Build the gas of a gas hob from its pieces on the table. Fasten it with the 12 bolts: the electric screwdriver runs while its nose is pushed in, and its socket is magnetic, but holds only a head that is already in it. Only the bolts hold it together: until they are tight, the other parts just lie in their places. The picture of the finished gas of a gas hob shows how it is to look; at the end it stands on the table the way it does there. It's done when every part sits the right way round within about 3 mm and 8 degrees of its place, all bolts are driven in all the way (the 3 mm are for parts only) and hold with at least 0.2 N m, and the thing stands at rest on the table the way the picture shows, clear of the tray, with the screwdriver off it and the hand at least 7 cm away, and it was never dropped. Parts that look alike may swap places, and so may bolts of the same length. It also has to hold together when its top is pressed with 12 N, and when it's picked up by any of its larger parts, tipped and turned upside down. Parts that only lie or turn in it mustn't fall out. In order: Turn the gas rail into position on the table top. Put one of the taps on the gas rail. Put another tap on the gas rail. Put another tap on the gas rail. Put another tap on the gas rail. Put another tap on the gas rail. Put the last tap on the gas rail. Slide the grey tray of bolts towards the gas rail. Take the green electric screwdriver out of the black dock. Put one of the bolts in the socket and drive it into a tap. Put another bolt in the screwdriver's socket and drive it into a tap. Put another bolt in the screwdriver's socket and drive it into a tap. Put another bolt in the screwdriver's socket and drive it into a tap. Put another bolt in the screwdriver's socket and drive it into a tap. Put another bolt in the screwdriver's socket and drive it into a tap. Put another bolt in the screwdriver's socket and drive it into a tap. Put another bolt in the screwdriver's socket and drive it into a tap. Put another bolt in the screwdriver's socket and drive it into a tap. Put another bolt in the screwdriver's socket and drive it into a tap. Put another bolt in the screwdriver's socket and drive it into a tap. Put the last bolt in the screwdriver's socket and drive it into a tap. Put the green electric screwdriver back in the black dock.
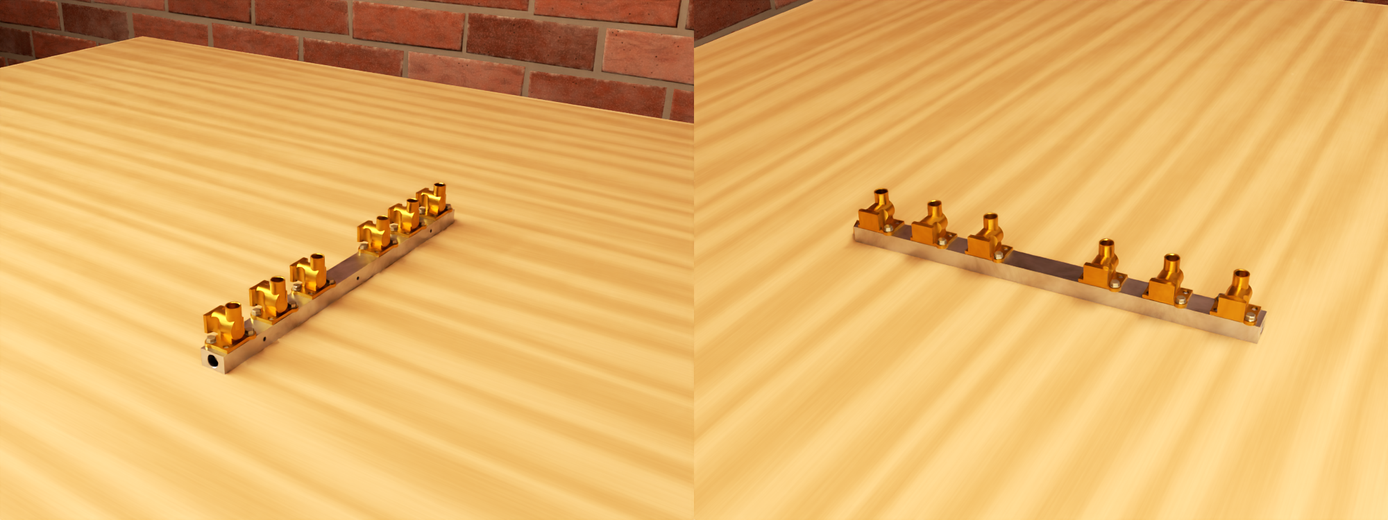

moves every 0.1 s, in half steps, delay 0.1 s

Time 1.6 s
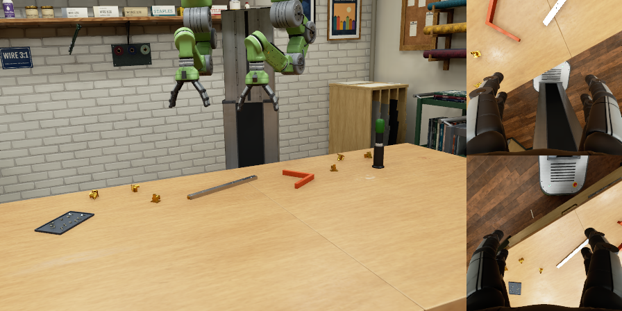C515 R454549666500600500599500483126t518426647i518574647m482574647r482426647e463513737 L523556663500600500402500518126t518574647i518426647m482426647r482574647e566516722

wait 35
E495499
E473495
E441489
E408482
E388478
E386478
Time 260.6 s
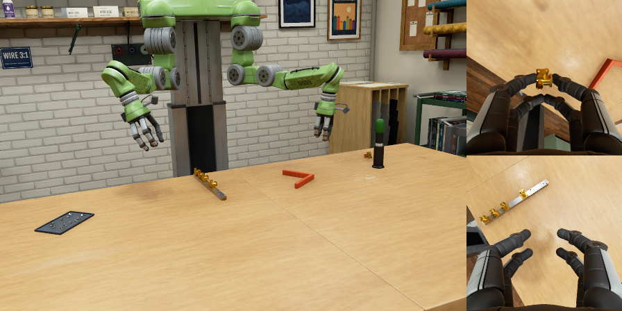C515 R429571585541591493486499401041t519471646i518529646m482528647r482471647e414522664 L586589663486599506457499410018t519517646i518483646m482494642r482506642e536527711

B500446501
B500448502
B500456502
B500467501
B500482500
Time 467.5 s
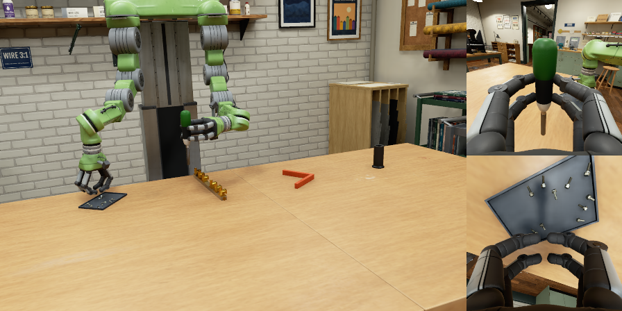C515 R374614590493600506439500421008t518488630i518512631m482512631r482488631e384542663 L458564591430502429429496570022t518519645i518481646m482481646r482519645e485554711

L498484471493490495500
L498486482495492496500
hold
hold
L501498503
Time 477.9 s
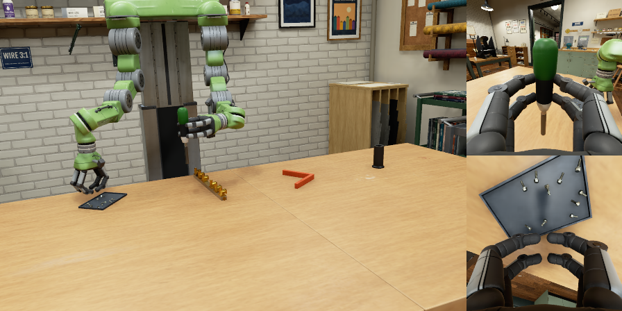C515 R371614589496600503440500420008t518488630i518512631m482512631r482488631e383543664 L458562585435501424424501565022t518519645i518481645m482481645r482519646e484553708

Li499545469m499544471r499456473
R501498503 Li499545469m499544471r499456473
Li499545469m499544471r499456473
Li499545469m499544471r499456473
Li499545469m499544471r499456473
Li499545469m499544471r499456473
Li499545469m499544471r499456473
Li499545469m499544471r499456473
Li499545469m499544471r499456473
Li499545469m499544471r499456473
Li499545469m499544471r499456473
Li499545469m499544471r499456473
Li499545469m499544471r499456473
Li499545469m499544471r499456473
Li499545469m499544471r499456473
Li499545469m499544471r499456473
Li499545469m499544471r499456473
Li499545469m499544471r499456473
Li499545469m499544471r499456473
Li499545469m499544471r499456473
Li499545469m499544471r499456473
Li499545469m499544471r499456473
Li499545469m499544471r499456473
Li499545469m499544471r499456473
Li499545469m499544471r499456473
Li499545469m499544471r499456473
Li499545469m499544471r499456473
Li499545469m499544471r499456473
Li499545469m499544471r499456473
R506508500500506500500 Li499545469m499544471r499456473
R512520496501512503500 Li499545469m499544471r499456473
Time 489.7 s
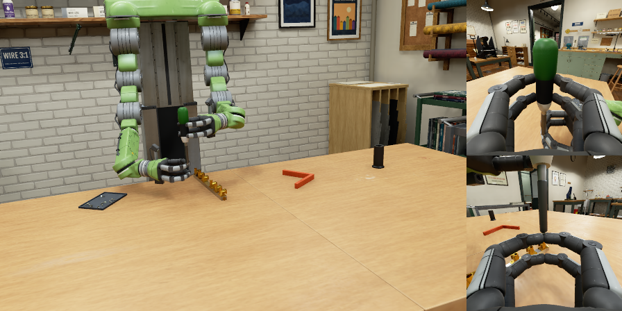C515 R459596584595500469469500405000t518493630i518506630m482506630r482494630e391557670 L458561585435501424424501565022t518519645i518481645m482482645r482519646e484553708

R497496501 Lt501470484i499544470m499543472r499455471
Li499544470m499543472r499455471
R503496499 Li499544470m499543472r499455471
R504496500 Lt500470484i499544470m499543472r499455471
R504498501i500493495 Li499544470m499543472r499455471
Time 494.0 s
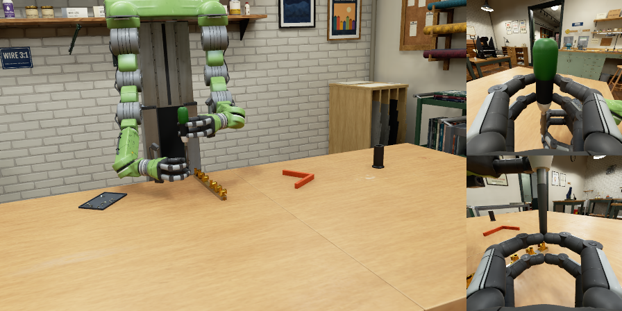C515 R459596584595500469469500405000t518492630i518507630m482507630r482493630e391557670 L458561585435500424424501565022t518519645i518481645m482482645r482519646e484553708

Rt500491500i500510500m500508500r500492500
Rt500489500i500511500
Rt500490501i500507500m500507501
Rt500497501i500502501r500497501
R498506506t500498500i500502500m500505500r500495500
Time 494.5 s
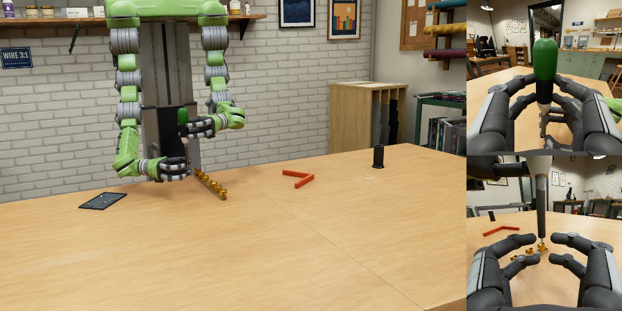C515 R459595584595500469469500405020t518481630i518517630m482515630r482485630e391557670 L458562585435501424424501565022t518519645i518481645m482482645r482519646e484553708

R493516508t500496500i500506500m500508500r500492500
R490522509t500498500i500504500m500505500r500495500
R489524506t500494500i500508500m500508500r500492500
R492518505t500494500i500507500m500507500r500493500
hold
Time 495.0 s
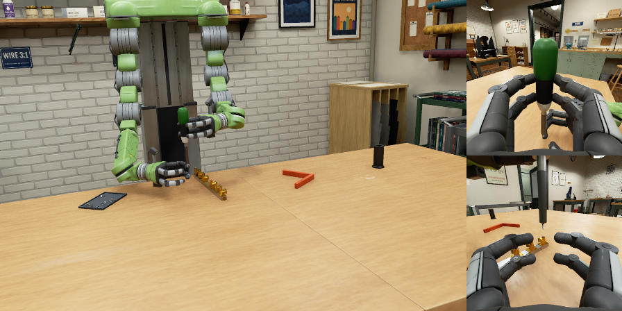C515 R457600585595500469469500405034t518475630i518525631m482525630r482476630e390557669 L458562585435501424424501565022t518519645i518481645m482482645r482519646e484553708

hold
hold
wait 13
R497498503 L502498507500502500500
R487498506 L504500519498506499500
R479498509 L506502534498510499500e505496510
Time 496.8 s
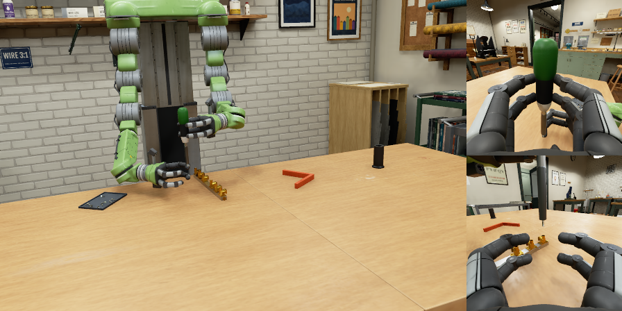C515 R457600585595500469469500405040t518472631i518528631m482528630r482473630e390557669 L458562585435501424424501565022t518519645i518481645m482482645r482519646e484553708

R474498511e492502510 L508506552496516499500
R472498513495500502500t500502500i500498500m500498500r500501500 L505506569494520498500
R473500509487498510500r500502500 L507510580495524496500
R475496503474494522500t500506500i500496500m500496500r500503500 L508506585495528496500
R468500500458488535500i500495500m500495500r500505500 L507510586495528496500
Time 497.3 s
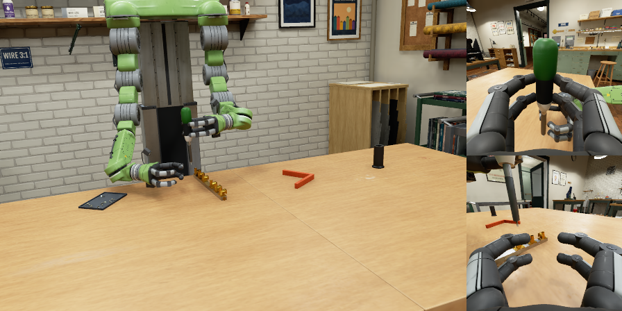C515 R450601587595502469469495405037t518473631i518527631m482527630r482473630e388558672 L459564599424500434435505575022t518519645i518481645m482482645r482519646e485555714

R460500499445486547500t500507500i500495500m500492500r500508500 L505512586494528498500i499544472
R451500505438482553500t500507500i500495500m500495500r500504500 L505516586494528498500
R447500509435480556500t500508500i500495500m500495500r500504500 L508516585494530498500
R445500509433474556500t500506500i500495500m500495500r500504500 L509516587495530496500
R447500505435470556500t500501500i500495500r500504500 L509516581497526497500
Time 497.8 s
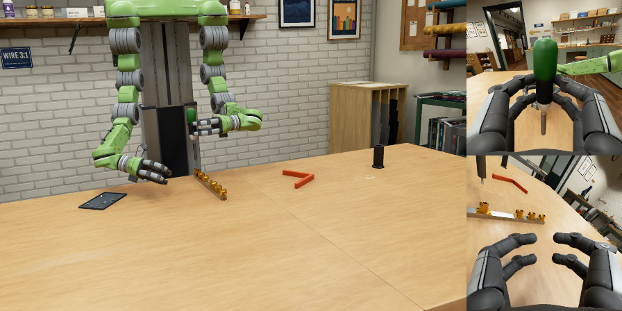C515 R439602588593528475495443418020t518484631i518520631m482519630r482480630e385558676 L461567622411500454455510589022t518519645i518481645m482482645r482519646e486556721

R450500502440464554500t500501500i500495500m500495500r500504500 L507526565497522497500
R452502501444462551500t500502500i500495500m500496500r500504500 L504536545496518499500
R454502502447458548500t500500499i500499500m500499500r500502500 L502542522m499543473
R454504503449452549500t500504497i500491496m500491496r500509496 L500542506m499543473
R451502505451448549500t500511493i500482489m500482489r500518490 L499534502m499543473r499455471
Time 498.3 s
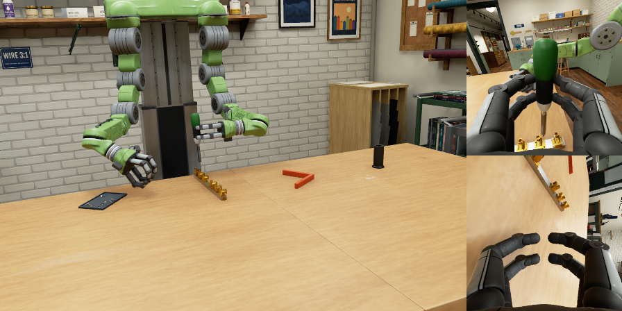C515 R425604588580557479548419466010t518487631i518513631m482513630r482486630e384557678 L463575637405501469470514594022t518519645i518481645m482482645r482519646e486557722

R448502506453444550500t500514491i500478485m500478485r500522486 L499522502m499543473r499455471
R450500506458440548500t500497503i500506504m500506504r500495504 Lm499543473r499455471
R451500505463438546500 Lm499543473r499455471
R452500503466436543500 Lm499543473r499455471
R450502502471434542500r500497502 Lm499543473r499455471
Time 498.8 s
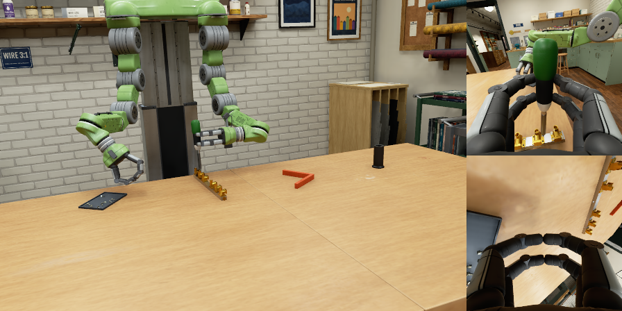C515 R411605589558580486579447530002t518490629i518508629m482508629r482491629e384556675 L463581637405501470470514594022t518519645i518481645m482482645r482519646e487558721

R450500502473428541500 Li499544472m499543473r499455471
R450500502478424541500 Li499544472m499543473r499455471
R452502503482420540500 Li499544472m499543473r499455471
R452504503485420539500 Li499544472m499543473r499455471
R451504505488420536500 Li499544472m499543473r499455471
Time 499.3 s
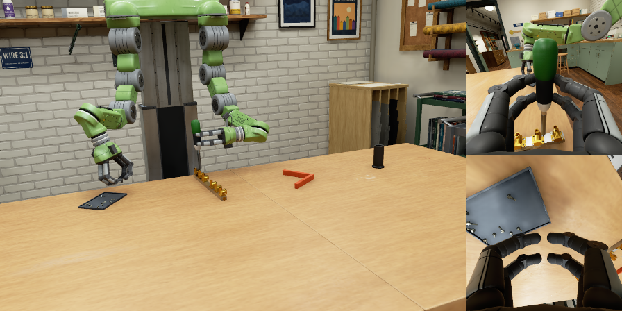C515 R396606590528596497545490588008t518488631i518512631m482512631r482488631e384554668 L462581637405501470470514594022t518519645i518481645m482482645r482519646e487558721

R455510506491428533500 Li499544472m499543473r499455471
R467522507494444526500 Li499544472m499543473r499455471
R480532507497464518500 Li499544472m499543473r499455471
R493534508498482510500 Li499544472m499543473r499455471
R500526506 Li499544472m499543473r499455471
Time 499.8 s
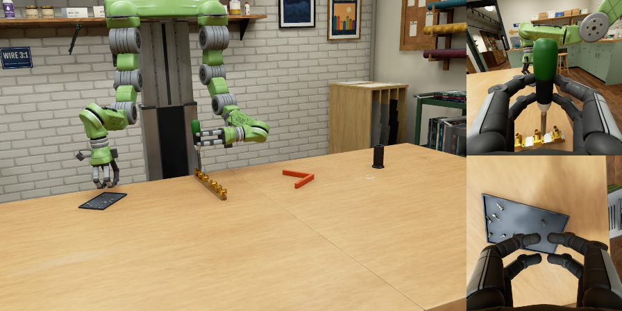C515 R386611591507600500499500600008t518488631i518512631m482512631r482488631e385556667 L463581637405501470470514594022t518519645i518481645m482482645r482519646e487558721

R501514503 Li499544472m499543473r499455471
Li499543472m499543473r499455471
Li499543472m499543473r499455471
Li499544472m499543473r499455470
Li499544472m499543473r499455470
Li499543472m499543473r499455470
Li499544472m499543473r499455471
Li499544472m499543473r499455471
Li499544472m499543473r499455471
Li499543472m499543473r499455471
Li499543472m499543473r499455470
Li499543472m499543473r499455470
Li499544472m499543473r499455470
Li499544472m499543473r499455470
Li499543472m499543473r499455470
Li499543472m499543473r499455470
Li499543472m499543473r499455470
Li499543472m499543473r499455470
Li499543472m499543473r499455470
L501502503i499543472m499543473r499455470
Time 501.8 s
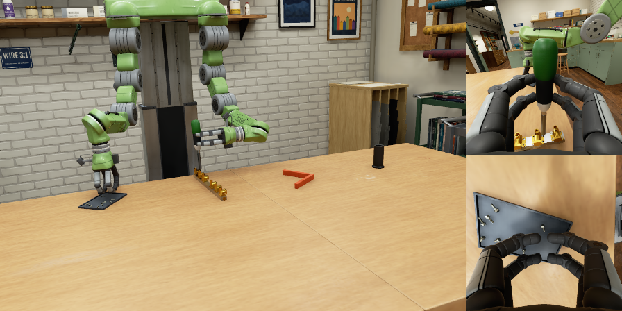C515 R386615591506600500497500600008t518488631i518512631m482512631r482488631e386557668 L463581637405501470470514594022t518519645i518481645m482481645r482519646e487558721

L501510498502500501500i499543472m499543473r499455470
L501514496i499543472m499543473r499455470
L503514499i499543472m499543473r499455470
L502510501i499543472m499543473r499455470
Li499543472m499543473r499455470
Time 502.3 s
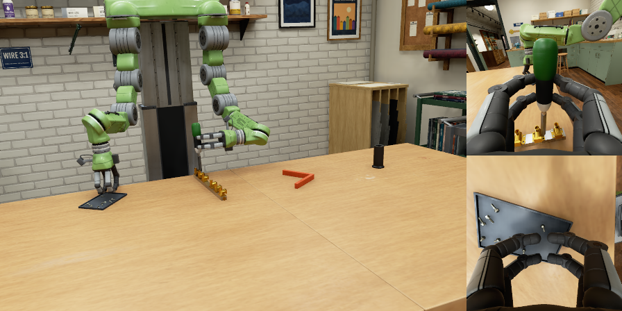C515 R386615591506600500497500600008t518488631i518512631m482512631r482488631e386557668 L463584636405501470470513595022t518519645i518481645m482481645r482519646e488558719

Li499543472m499543473r499455470
L501498503i499543472m499543473r499455470
Li499543472m499543473r499455470
Li499543472m499543473r499455470
Li499543472m499543473r499455470
Li499543472m499543473r499455470
Li499543472m499543473r499455470
Li499543472m499543473r499455470
Li499543472m499543473r499455470
Li499543472m499543473r499455470
Li499543472m499543473r499455470
Li499543472m499543473r499455470
Li499543472m499543473r499455470
Li499543472m499543473r499455470
Li499543472m499543473r499455470
Li499543472m499543473r499455470
Li499543472m499543473r499455470
L499500502i499543472m499543473r499455470
L500504500t501469483i499543472m499543473r499455470
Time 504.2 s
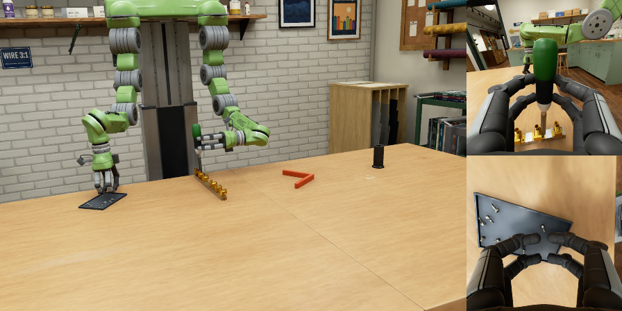C515 R386615591506600500497500600008t518488631i518512631m482512631r482488631e386557668 L463584636405501470470513595022t518519645i518481645m482481645r482519646e488558719

Li499543472m499543473r499455470
L500500504i499543472m499543473r499455470
L502500505i499544472m499543473r499455470
L504498500i499544472m499543473r499455470
L503498497i499544472m499543473r499455470
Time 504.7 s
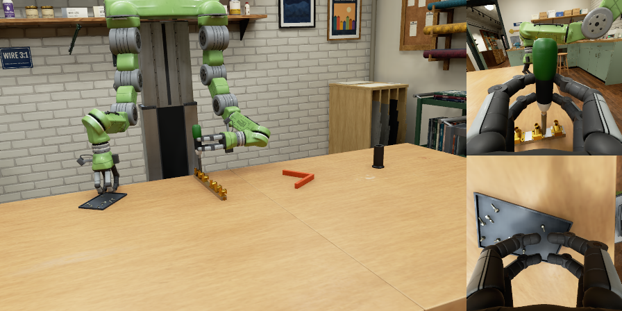C515 R386615591506600500497500600008t518488631i518512631m482512631r482488631e386557668 L463585636405501470470513595022t519519645i518481645m482482645r482519646e488558719

L500500496501502498500i499544472m499543473r499455470
Li499544472m499543473r499455470
L499502504i499544472m499543473r499455470
L500502506i499544472m499543473r499455470
Li499544472m499543473r499455470
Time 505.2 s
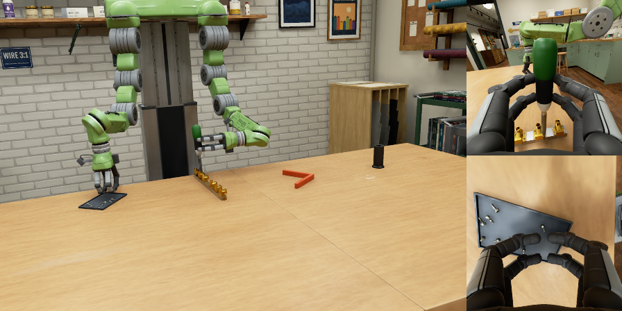C515 R386615591506600500497500600008t518488631i518512631m482512631r482488631e386557668 L463585635404502471471513595022t519519645i518481645m482481645r482519646e489558717

Li499544472m499543473r499455470
Li499544472m499543473r499455470
L501500503500500500500i499544472m499543473r499455470
Li499544472m499543473r499455470
Li499544472m499543473r499455470
Li499544472m499543473r499455470
Li499544472m499543473r499455470
Li499544472m499543473r499455470
Li499544472m499543473
Li499544472m499543473
Li499544472m499543473
Lm499543473
hold
hold
Lt499470483
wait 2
L499500502
L499498502
L499494502t500470484
hold
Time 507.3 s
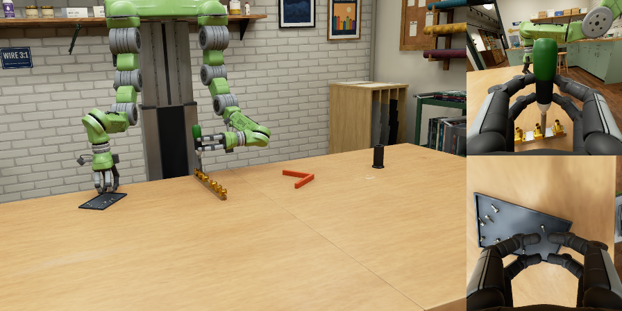C515 R386615591506600500497500600008t518488631i518512631m482512631r482488631e386557668 L463585635404502471471513595022t518519645i518481645m482481645r482519645e489558718

L499494502499498502500
L499496502
L501500503
L500500504
hold
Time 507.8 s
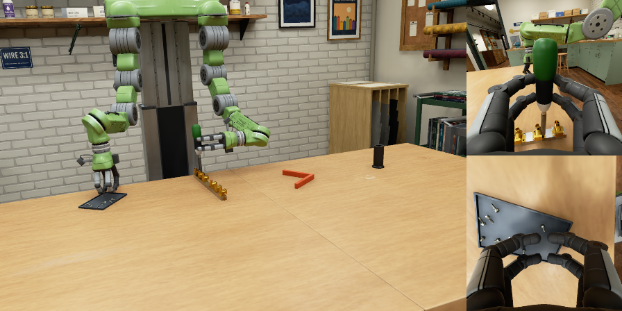C515 R386615591506600500497500600008t518488631i518512631m482512631r482488631e386557668 L463585635405501470470513595022t518519645i518481645m482481645r482519645e488558718

L501500503
L503498499
L501498498
L496498499
hold
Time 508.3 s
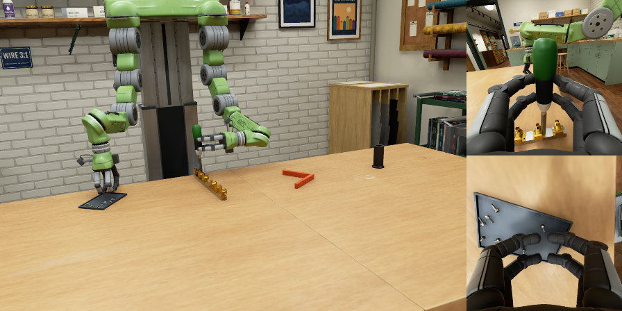C515 R386615591506600500497500600008t518488631i518512631m482512631r482488631e386557668 L463585635405501470470513595022t518519645i518481645m482481645r482519645e489558718

L498500506r499455471
Lm499543473
L500500504i499544472m499543473
Li499544472m499543473
Li499544472m499543473
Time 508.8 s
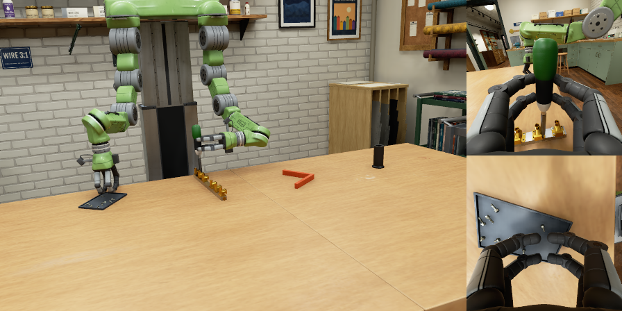C515 R386615591506600500497500600008t518488631i518512631m482512631r482488631e386557668 L463585635405501470470513595022t518519645i518481645m482481645r482519645e488558718

Li499544472m499543473
Li499544472m499543473
Li499544472m499543473
Li499544472m499543473
Li499544472m499543473
Li499544472m499543473r499455471
Li499544472m499543473r499455471
Li499544472m499543473r499455471
Li499544472m499543473r499455471
Li499544472m499543473r499455471
Li499544472m499543473r499455471
Li499544472m499543473r499455471
Li499544472m499543473r499455471
Li499544472m499543473r499455471
Li499544472m499543473r499456471
L499498502i499544472m499543473r499456471
L499494502i499544472m499543473r499455471
L501490503i499544472m499543473r499456471
Li499544472m499543473r499455471
L501496503i499544472m499543473r499455471
L499500502i499544472m499543473r499455471
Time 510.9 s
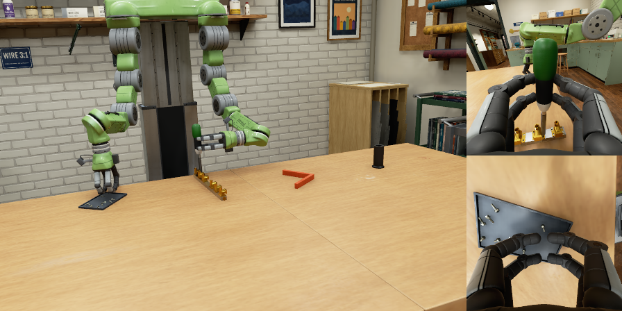C515 R386615591506600500497500600008t518488631i518512631m482512631r482488631e386557668 L463585636405501470470513595022t518519645i518481645m482481645r482519645e488558719

L499500504i499544472m499543473r499455471
L499500504i499544472m499543473r499455471
L499500504i499544472m499543473r499455471
L502498501i499544472m499543473r499455471
L503498499i499544472m499543473r499455471
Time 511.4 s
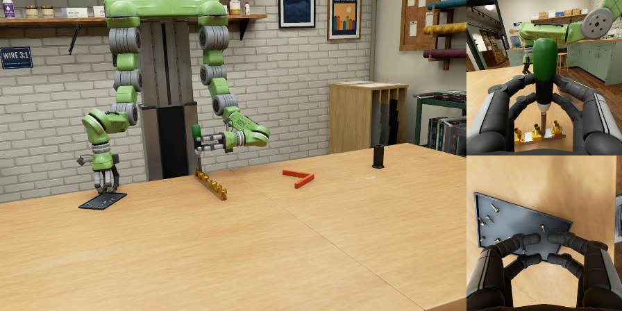C515 R386615591506600500497500600008t518488631i518512631m482512631r482488631e386557668 L463585636405501470470513595022t518519645i518481645m482481645r482519645e488558719

L501500498i499544472m499543473r499455471
L496500499i499544472m499543473r499455471
L497500503i499544472m499543473r499455471
L500500504i499544472m499543473r499455471
Li499544472m499543473r499455471
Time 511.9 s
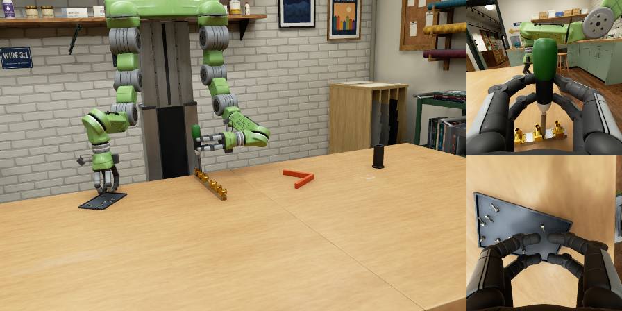C515 R386615591506600500497500600008t518488631i518512631m482512631r482488631e386557668 L463585635405501470470513595022t518519645i518481645m482481645r482519645e488558718

Li499544472m499543473r499456471
Li499544472m499543473r499456471
Li499544472m499543473r499456471
Li499544472m499543473r499455471
Li499544472m499543473r499455471
Li499544472m499543473r499456471
Li499544472m499543473r499456471
Li499544472m499543473r499456471
Li499544472m499543473r499456471
Li499544472m499543473r499456471
Li499544472m499543473r499456471
Li499544472m499543473r499456471
Li499544472m499543473r499456471
Li499544472m499543473r499456471
Li499544472m499543473r499456471
Li499544472m499543473r499456471
L501498503i499544472m499543473r499456471
L501494503i499544472m499543473r499456471
L501490503i499544472m499543473r499456471
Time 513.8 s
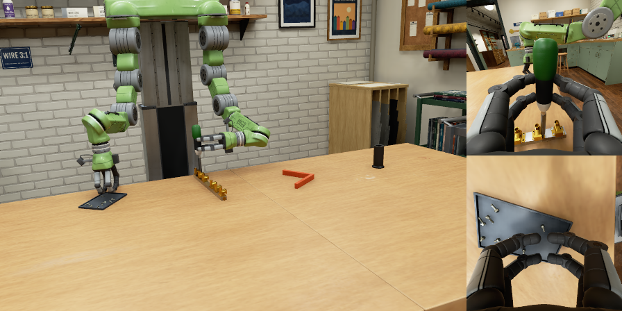C515 R386615591506600500497500600008t518488631i518512631m482512631r482488631e386557668 L463585636405501470470513595022t518519645i518481645m482481645r482519645e488558718

Li499544472m499543473r499455471
L501496503i499544472m499543473r499455471
L499500502500502500500i499544472m499543473r499455471
L499502502i499544472m499543473r499455471
L499500504i499544472m499543473r499455471
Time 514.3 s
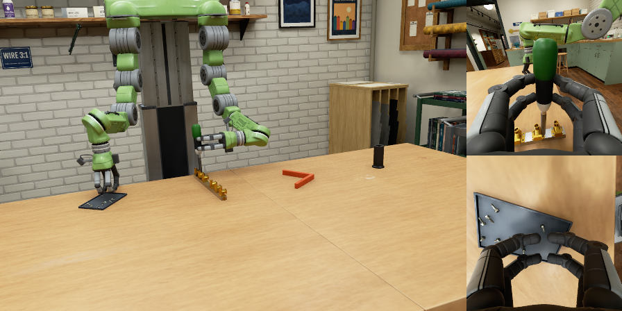C515 R386615591506600500497500600008t518488631i518512631m482512631r482488631e386557668 L463585636404501471471513595022t518519645i518481645m482481645r482519645e488558718

L500500504i499544472m499543473r499455471
L504498501i499544472m499543473r499455471
L503498499i499544472m499543473r499455471
L498500499i499544472m499543473r499455471
L496500500i499544472m499543473r499456471
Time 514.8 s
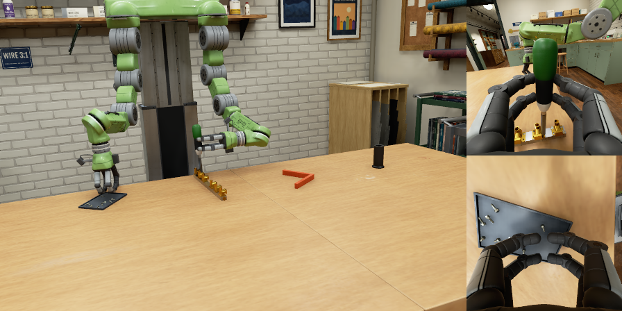C515 R386615591506600500497500600008t518488631i518512631m482512631r482488631e386557668 L463585635404501471471513595022t518519645i518481645m482481645r482519645e489558718

L497500501i499544472m499543473r499456471
L500500504i499544472m499543473r499455471
Li499544472m499543473r499455471
Li499544472m499543473r499455471
Li499544472m499543472r499456471
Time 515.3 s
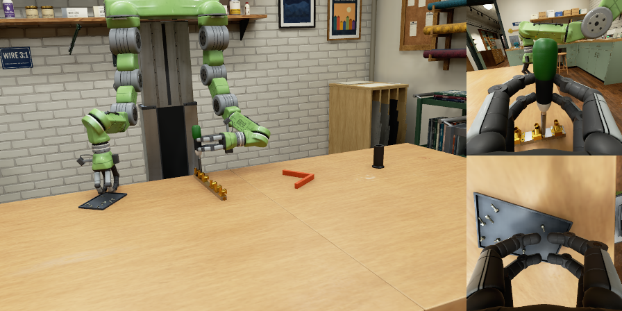C515 R386615591506600500497500600008t518488631i518512631m482512631r482488631e386557668 L463586636404502471471513595022t518519645i518481645m482481645r482519645e488558718

Li499544472m499543472r499456471
L499498502i499544472m499543473r499455471
Li499544472m499543473r499455471
Lt501470484i499544472m499543472r499456471
Li499544472m499543472r499456471
Li499544472m499543472r499455471
Lt500470484i499544472m499543473r499455471
Li499544472m499543473r499455471
Li499544472m499543472r499455471
Li499544472m499543472r499455471
Li499544472m499543472r499455471
Li499544472m499543472r499455471
Li499544472m499543472r499455471
Li499544472m499543472r499455471
Li499544472m499543472r499455471
Li499544472m499543472r499455471
Li499544472m499543472r499455471
L503498499502498501500i499544472m499543472r499455471
L505498498506498502500i499544472m499543472r499455471
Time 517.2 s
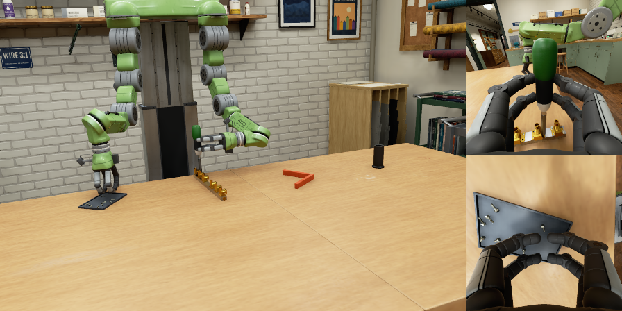C515 R386615591506600500497500600008t518488631i518512631m482512631r482488631e386557668 L463586635404501471471513595022t519519645i518481645m482481645r482519645e488558718

L507498494509500504500i499544472m499543472r499455471
L506498490511500504500i499544472m499543472r499455471
L506498490511500504500i499544472m499543472r499456471
L505498491511500504500i499544472m499543472r499455471
L504496495i499544472m499543472r499455471
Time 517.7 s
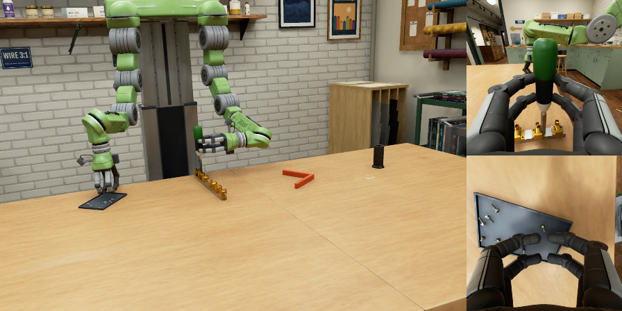C515 R386615591506600500497500600008t518488631i518512631m482512631r482488631e386557668 L465586633404501470470502595022t519519645i518481645m482481645r482519645e490557715

Li499544472m499543472r499455471
Li499544472m499543472r499455471
L501498503i499544472m499543472r499455471
Li499544472m499543472r499455471
Li499544472m499543472r499455471
Li499544472m499543472r499455471
L499500502i499544472m499543472r499455471
L499506504i499544472m499543472r499455471
